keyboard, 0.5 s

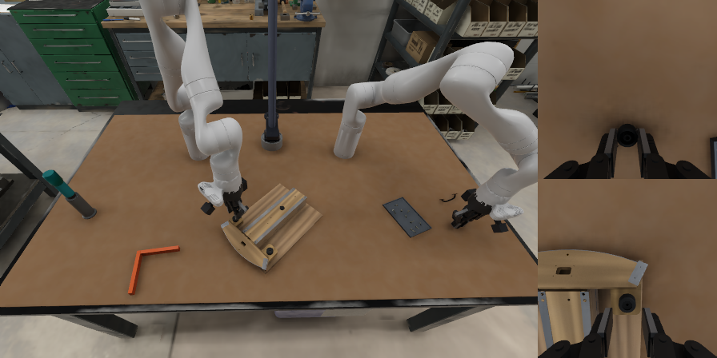R -112 668 435, 0 100 0, -71 0 70, 31. L 673 740 438, 0 100 0, -98 0 -19, 21. Camera 772, 0 76 65, 100 0 0

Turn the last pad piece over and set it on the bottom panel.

R> d1 r10 L> r11 x4
